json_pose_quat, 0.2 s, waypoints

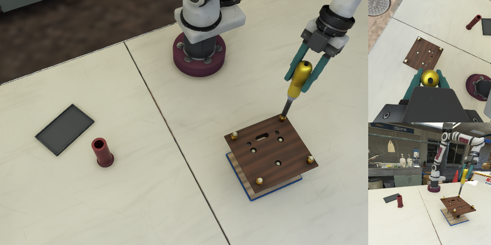R 368 54 292, 14 -37 -92, -94 -35 0, 34. Camera 719 -395 1005, -45 21 -87, 43 90 0
{"arm": {"position": [0.368, 0.054, 0.292], "rotation": [0.117, 0.805, -0.558, 0.166], "gripper": 0.034}}

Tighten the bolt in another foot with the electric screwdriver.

{"arm": {"position": [0.368, 0.054, 0.289], "rotation": [0.116, 0.805, -0.558, 0.165], "gripper": 0.000}}
